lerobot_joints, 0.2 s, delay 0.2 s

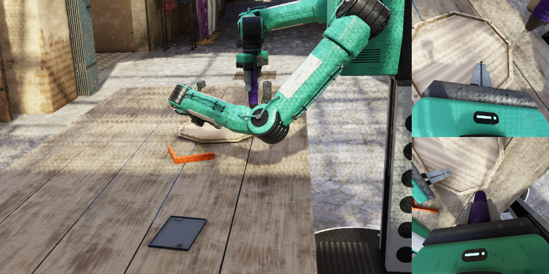R joints 78 25 -87 123 -100 94 -37, 408 -34 183, 0 0 -100, -71 -70 0, 33. L joints 40 13 -45 74 85 -96 96, 538 -13 46, -48 -59 -65, -78 62 3, 2. Torso joints 645. Base. Camera 268 1773 589, 17 -94 -31, -99 -16 -5
{"right_j1.pos": 78.3, "right_j2.pos": 25.2, "right_j3.pos": -87.1, "right_j4.pos": 123.3, "right_j5.pos": -100.0, "right_j6.pos": 94.0, "right_j7.pos": -37.3, "right_grip.pos": 30, "left_j1.pos": 40.4, "left_j2.pos": 12.9, "left_j3.pos": -45.2, "left_j4.pos": 74.3, "left_j5.pos": 85.3, "left_j6.pos": -95.9, "left_j7.pos": 96.0, "left_grip.pos": 1, "t1.pos": 644.5, "forward.pos": 0.0, "left.pos": 0.0, "turn_left.pos": 0.0}

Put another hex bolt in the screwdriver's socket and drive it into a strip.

{"right_j1.pos": 78.0, "right_j2.pos": 25.4, "right_j3.pos": -87.5, "right_j4.pos": 123.3, "right_j5.pos": -100.5, "right_j6.pos": 93.7, "right_j7.pos": -37.5, "right_grip.pos": 21, "left_j1.pos": 40.1, "left_j2.pos": 11.4, "left_j3.pos": -45.8, "left_j4.pos": 71.1, "left_j5.pos": 84.5, "left_j6.pos": -94.5, "left_j7.pos": 91.9, "left_grip.pos": 0, "t1.pos": 644.3, "forward.pos": 0.0, "left.pos": 0.0, "turn_left.pos": 0.0}
